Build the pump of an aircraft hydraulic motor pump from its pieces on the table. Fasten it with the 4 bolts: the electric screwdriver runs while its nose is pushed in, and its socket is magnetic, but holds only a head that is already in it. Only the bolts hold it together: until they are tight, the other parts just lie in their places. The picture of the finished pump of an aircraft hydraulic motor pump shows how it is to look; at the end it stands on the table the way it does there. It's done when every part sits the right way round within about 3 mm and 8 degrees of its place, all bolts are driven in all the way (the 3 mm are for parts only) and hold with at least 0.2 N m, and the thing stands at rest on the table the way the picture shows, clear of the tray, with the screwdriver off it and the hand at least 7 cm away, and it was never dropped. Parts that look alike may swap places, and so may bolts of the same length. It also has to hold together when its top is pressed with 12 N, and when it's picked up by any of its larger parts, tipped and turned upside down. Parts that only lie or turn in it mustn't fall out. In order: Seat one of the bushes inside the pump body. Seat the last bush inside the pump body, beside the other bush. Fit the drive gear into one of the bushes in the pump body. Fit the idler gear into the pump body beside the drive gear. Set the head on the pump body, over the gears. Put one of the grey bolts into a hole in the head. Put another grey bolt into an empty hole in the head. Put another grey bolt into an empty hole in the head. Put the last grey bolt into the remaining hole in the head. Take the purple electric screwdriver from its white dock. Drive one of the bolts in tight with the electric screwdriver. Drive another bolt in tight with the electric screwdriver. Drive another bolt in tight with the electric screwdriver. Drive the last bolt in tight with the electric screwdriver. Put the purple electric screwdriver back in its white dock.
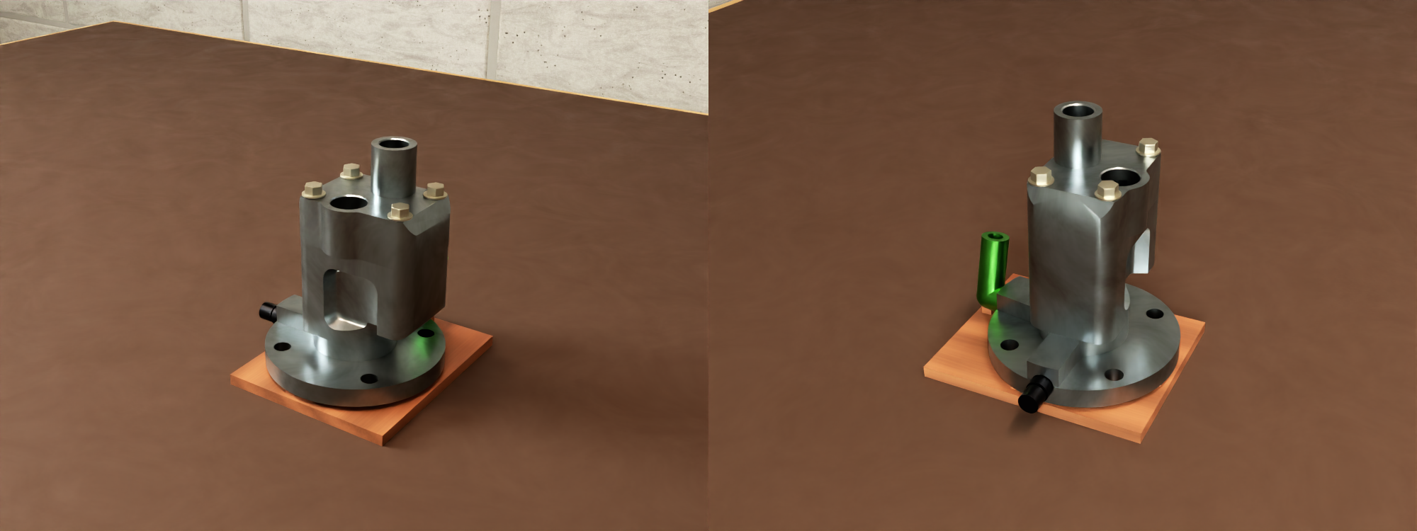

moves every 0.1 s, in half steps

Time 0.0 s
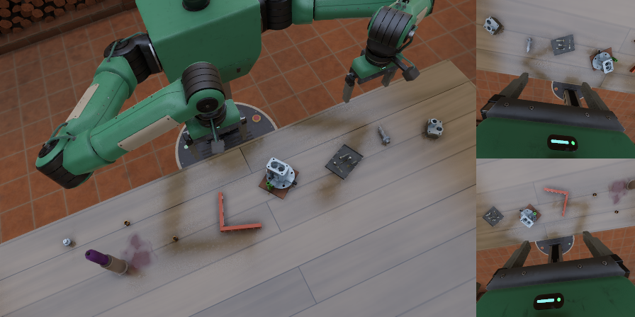C563 R476675347500600500408500461110e392658334 L572690392500600500408500461110e616675464

R496498502 L498498501
hold
hold
L496498502
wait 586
R495502498500500500460
R483512492500500500460e476494504
R469524485500500500460e452486510
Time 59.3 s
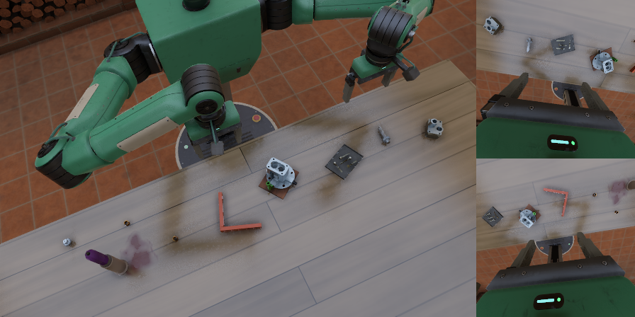C563 R475677346500600500408500461076e390658334 L572690392500600500408500461110e616675464

R453536477499500498460e433486516
R443548468499500498466e420488522
R434558459e415488526
R431562456e418506522
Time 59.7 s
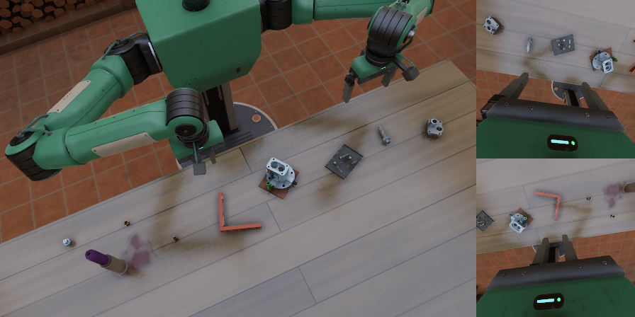C563 R464687339500600500408500461028e373654338 L572690392500600500408500461110e616675464

R432564458
R434568459
R437570460
R439574461
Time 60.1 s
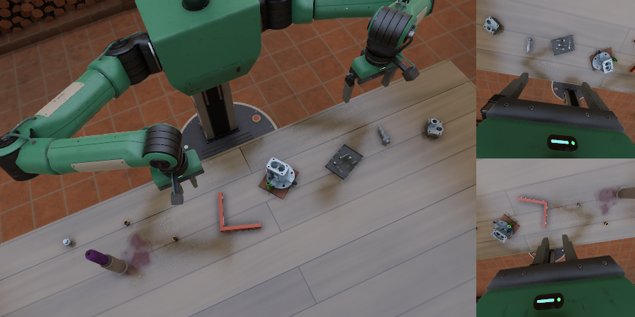C563 R450701330501600500408501461028e359663342 L572690392500600500408500461110e616675464

R441578465e450540520
R441580465
R445582465
R451586467
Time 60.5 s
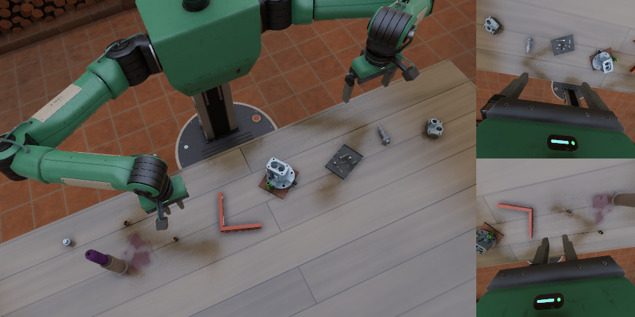C563 R438719322501600500408501461028e348672346 L572690392500600500408500461110e616675463

R454588470
R458588474
R465592480
R474596485
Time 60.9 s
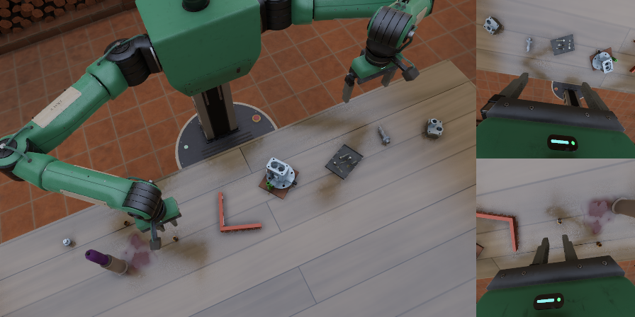C563 R429738316500600500408501461028e342680349 L572690392500600500408500461110e616675463

R483594490
R487584495
R493562499
R497544499
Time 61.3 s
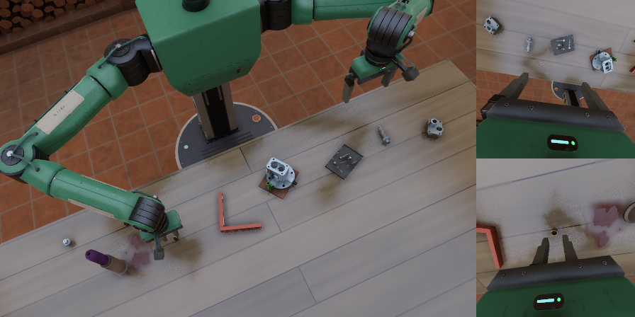C563 R426756314500600500408500462028e341687350 L572690392500600500408500461110e616675463

R500526500
R498514501
R499506503
hold
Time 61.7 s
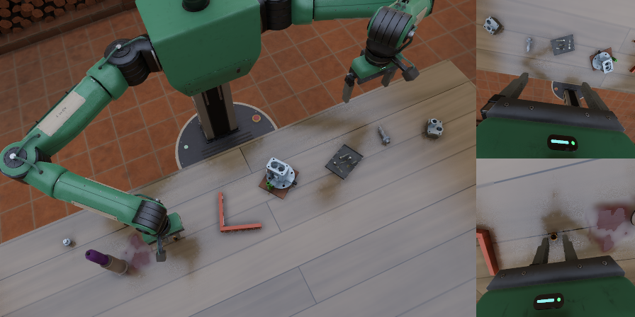C563 R426761314500600500408500462028e342688350 L572690392500600500408500461110e616675463

hold
hold
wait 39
R501506502
R503514503
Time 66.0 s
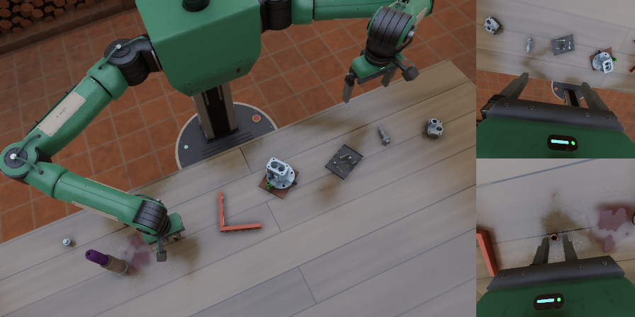C563 R427762314501600500408500462028e342688350 L572690392500600500408500461110e616675463

R503512503499500503500
R503506501
R501502502
R501502502
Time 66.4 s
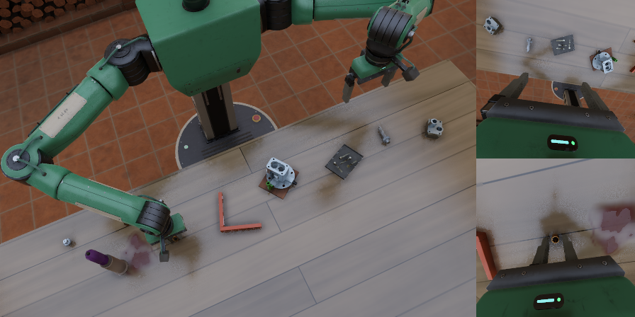C563 R427763314499600499408499462028e343689349 L572690392500600500408500461110e616675463

hold
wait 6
R500500500
hold
hold
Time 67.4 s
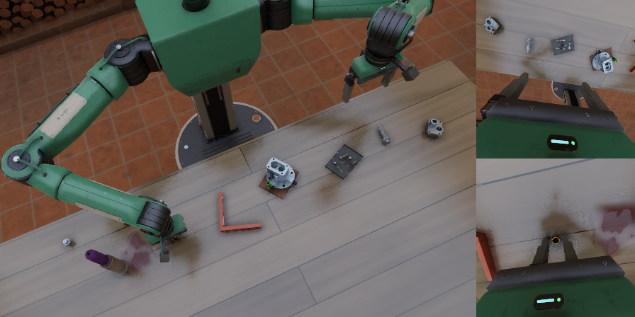C563 R427764314499600499408499462028e343689349 L572690392500600500408500461110e616675463

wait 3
R499498503500500500497
hold
R498498501499500498497
hold
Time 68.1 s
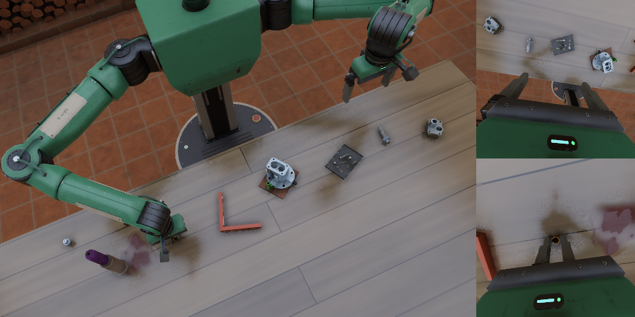C563 R427764314500600499408500462022e343689349 L572690392500600500408500461110e616675463

R501500502500500500497
R501500502
R499498503500500500497
hold
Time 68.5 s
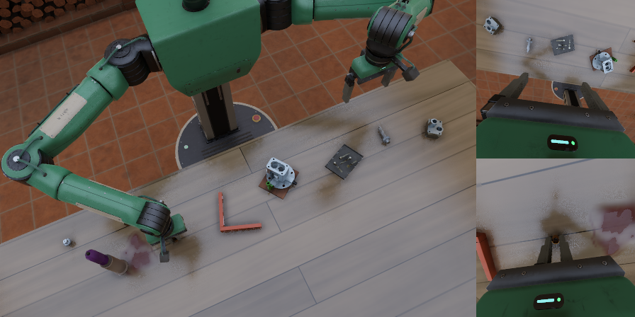C563 R427764314500600500408500462016e343689349 L572690392500600500408500461110e616675463

R500498500500500500497
R500498500
hold
hold
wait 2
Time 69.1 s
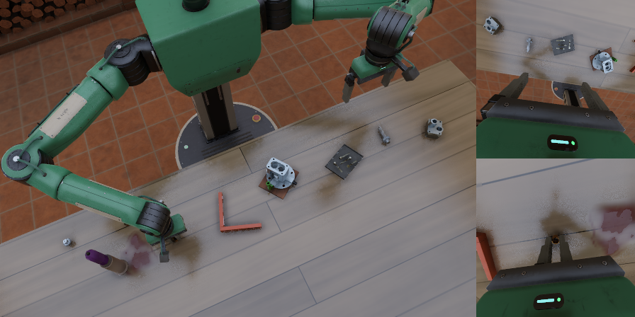C563 R427764314500600500408500462015e343689349 L572690392500600500408500461110e616675463

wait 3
R499496503
R501482502
R503464501
R509444507e505476496
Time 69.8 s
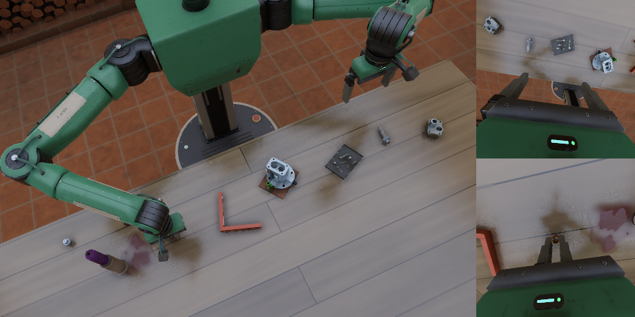C563 R428759314500600500408500462015e343688349 L572690392500600500408500461110e616675463

R522428515500498500500
R542422527
R561424541500498500500
R574432551500498500500
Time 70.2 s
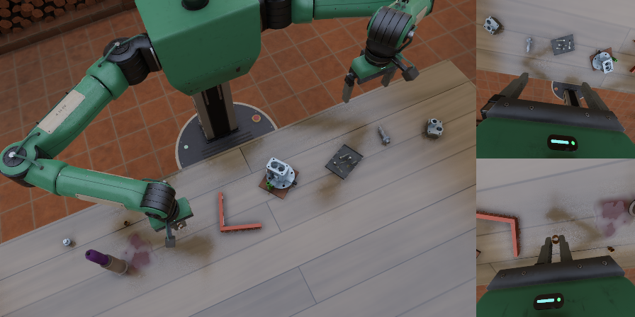C563 R438743320500600499408500460015e347683346 L572690392500600500408500461110e616675464

R580444555500498500500e563476464
R584458557500496500500
R586468557
R587478556502498499500
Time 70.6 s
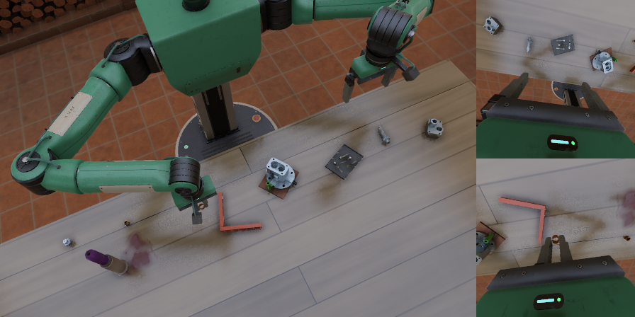C563 R456735332500600499409499459015e361679338 L572690392500600500408500461110e616675463

R588486558502498499500e589488468
R585492561500496500500
R584494564
R584494564499498498500
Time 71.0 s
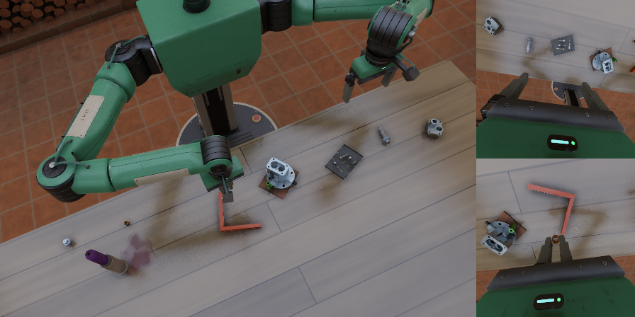C563 R475734345499600499410499457015e380676332 L572690392500600500408500461110e616676463

R587498560501498497500
R592500556501496497500
R594504555e611496495
R592510560500498500500
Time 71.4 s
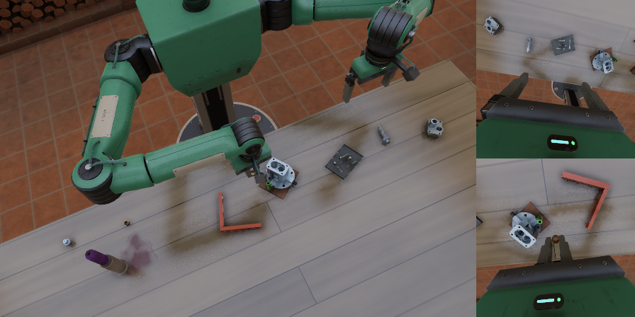C563 R494734357500600500411500455015e403676330 L572690392500600500408500461110e616676463

R586516563500498500500
R572526556
R558530543499498498500
R533532527
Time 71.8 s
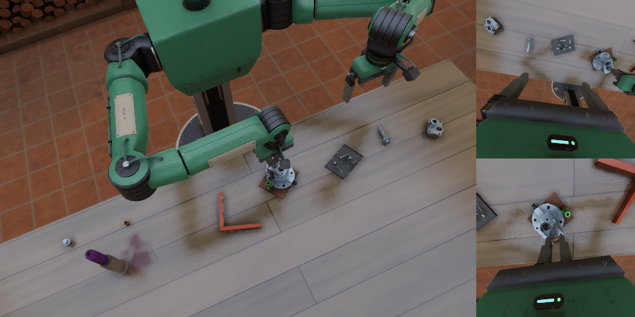C563 R509740368499600500411499454015e423678332 L572690392500600500408500461110e616675464

R515528513
R503518503
R499510498
hold
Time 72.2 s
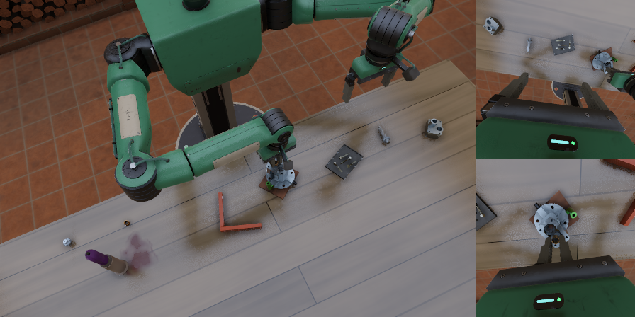C563 R511744368500600500411500454015e425681333 L572690392500600500408500461110e616675463

hold
hold
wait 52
R498498501500500500494
hold
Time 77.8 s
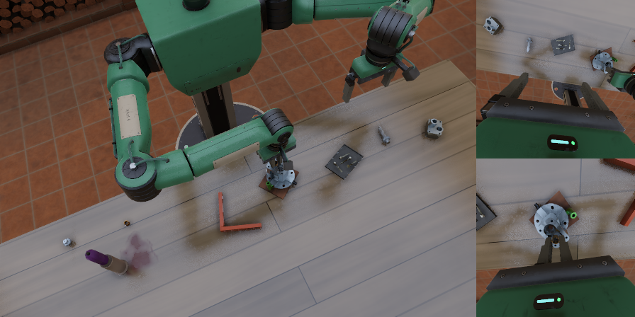C563 R511744368500600500411500454015e425681333 L572690392500600500408500461110e616675463

R496500502502500499494
hold
R496502500502500499500
R497502499
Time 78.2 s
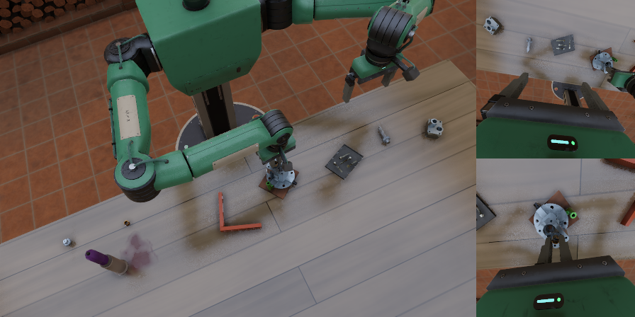C563 R510744368500600501411500454015e425682332 L572690392500600500408500461110e616675463

R497504499
hold
R498502501
R498502501
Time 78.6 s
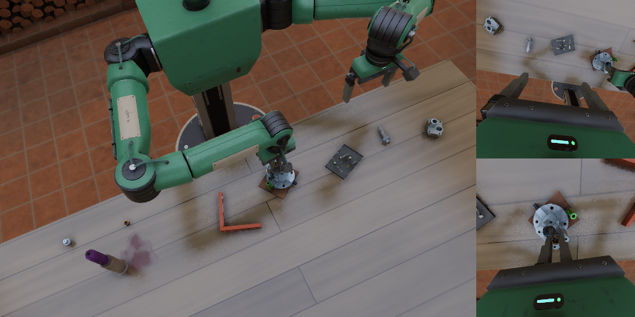C563 R510745368500600501411500454015e424682332 L572690392500600500408500461110e616675463

R497504499
R497504499
R496502502
R497502503
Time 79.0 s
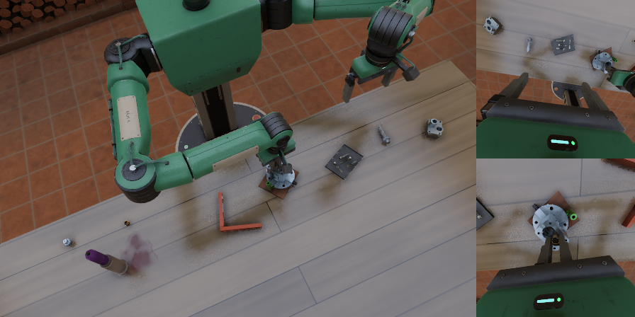C563 R510746368500600501411500454015e424683332 L572690392500600500408500461110e616675464

R497502503500500500514
R498502501500500500507
hold
hold
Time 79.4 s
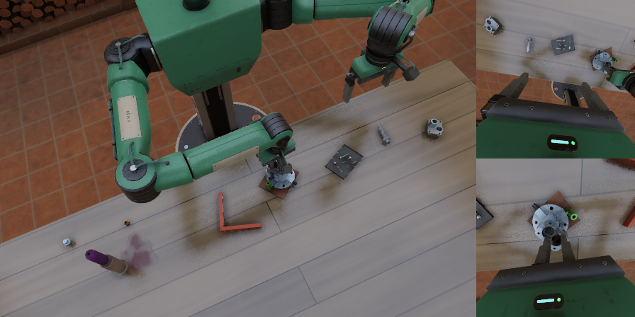C563 R510747368500600501411500454022e424683332 L572690392500600500408500461110e616675464

hold
hold
hold
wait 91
R496496502500490500500
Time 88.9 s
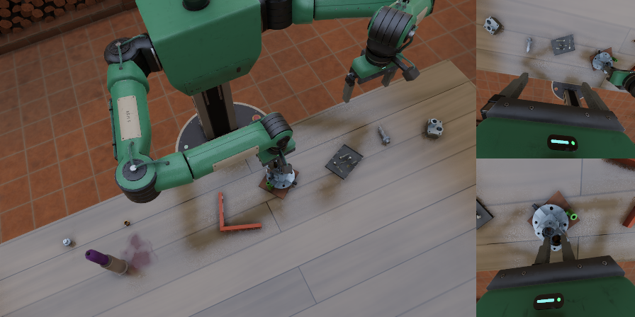C563 R510747368500600501412500453022e424683332 L572690392500600500408500461110e616675463

R496492502500472500500
R496490502499458498500
R496488502499452498500
R494490502500450500500
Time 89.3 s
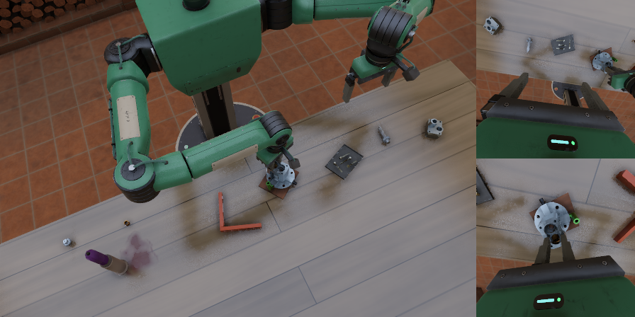C563 R510745368500600501430501429022e424682332 L572690392500600500408500461110e616675463

R493492505498452501500
R493494505498464501478
R495496504500482500500
hold
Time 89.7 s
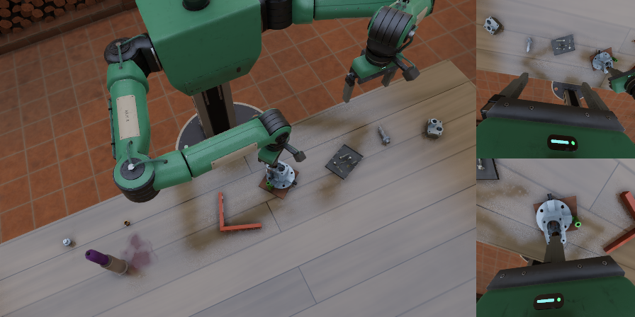C563 R509744368500600500447500415000e424682332 L572690392500600500408500461110e616675463

hold
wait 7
R497502499
R497504499
R498504501
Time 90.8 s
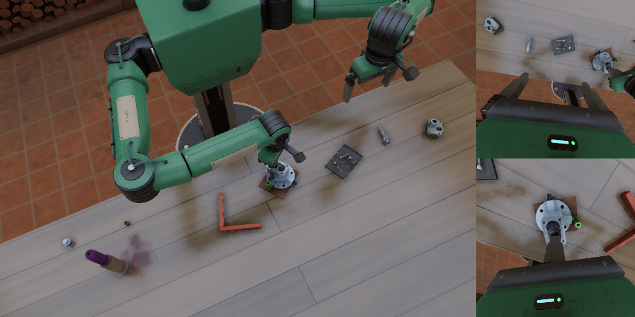C563 R509745368500600500447500415000e424682332 L572690392500600500408500461110e616675464

R499502503
R501502502
R502502499
R501502497
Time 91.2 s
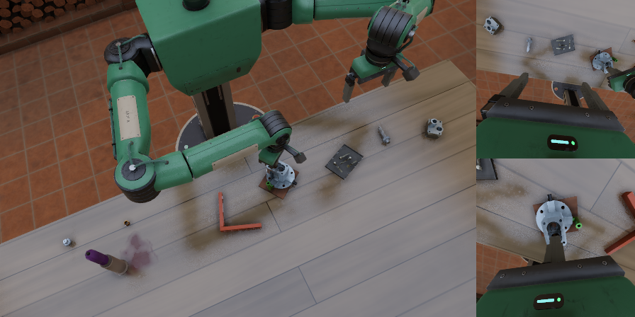C563 R510746368500600500447500415000e424683332 L572690392500600500408500461110e616675464

R501500497
R502500499
R502500499
hold
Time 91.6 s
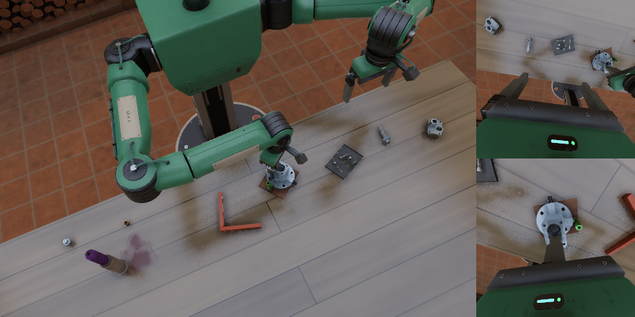C563 R510746368500600500447500415000e425683332 L572690392500600500408500461110e616675463

R499502498
R499506498
R499510498
R497510499
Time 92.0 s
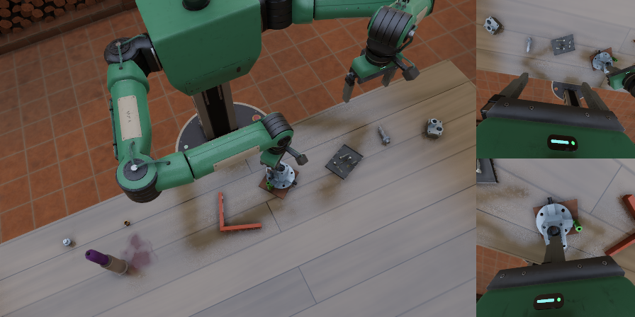C563 R511747367500600500447500415000e425684332 L572690392500600500408500461110e616675464

R498504501
hold
hold
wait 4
R498492501
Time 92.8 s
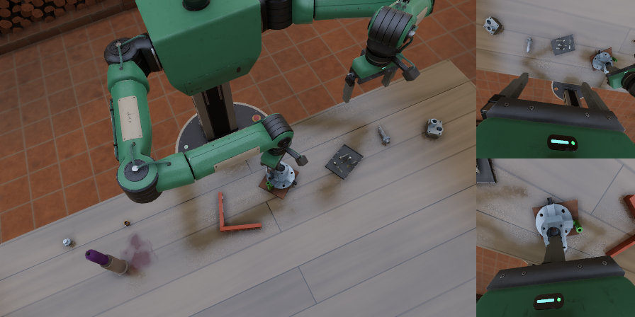C563 R511748367500600500447500415000e425684332 L572690392500600500408500461110e616675463

R496488502
R496486502499500498500
R498488501499500498522
R498492501
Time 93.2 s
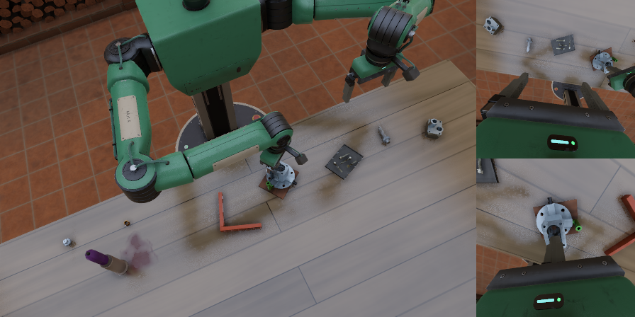C563 R510746367500600500447500415000e425683332 L572690392500600500408500461110e616675463

hold
hold
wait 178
R494488501500500500506
R489472500500502500500
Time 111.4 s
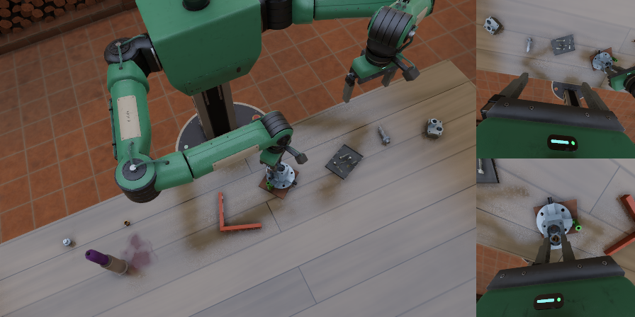C563 R510745367500600500447500415026e424682332 L572690392500600500408500461110e616675464

R472460495500504500500
R445454489500506500500
R421456478500508500500e421472489
R407464471500510500500 Le499502498
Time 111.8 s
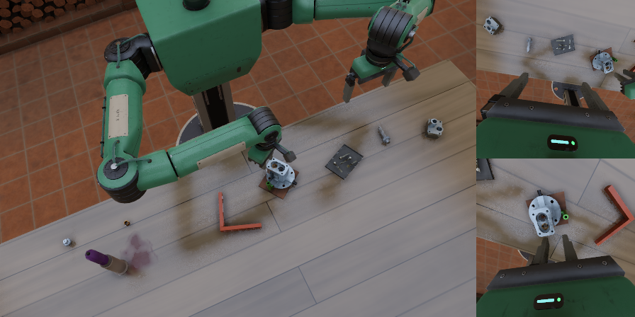C563 R500736365500600500443500418028e414677331 L572690392500600500408500461110e616674464

R401474469500512500500e396486497
R396484471501512502500
R398484470501512502500
R396494471500514500500
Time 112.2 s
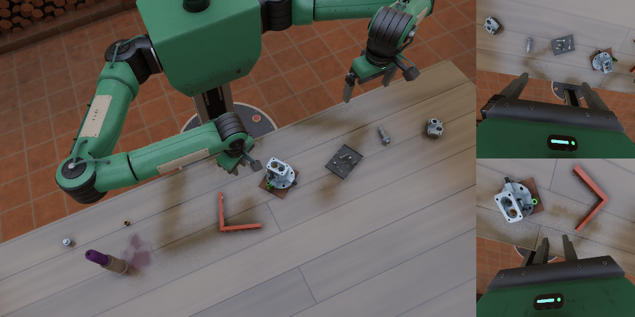C563 R479732358500600500436500423028e390675331 L572690392500600500408500461110e616675463

R398496470500514500500e387500521
R396498471501514502500
R395500469501516502500
R393506470500516500500
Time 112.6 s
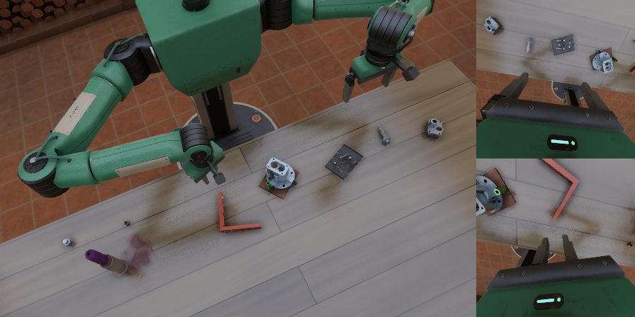C563 R460732352500600500429500429028e366676337 L572690392500600500408500461110e616675464

R393504470498516501500
R397502468499514503500e398506557
R397504468501514502500 Le500502496
R394506467500516500500
